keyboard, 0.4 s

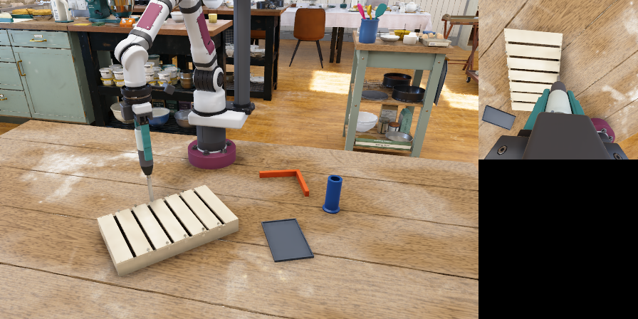R -240 423 834, 1 100 0, -51 0 86, 35. Camera 1376, 0 47 88, 100 0 0

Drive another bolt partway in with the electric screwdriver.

> a18 f2 s11 i3 l6 x34
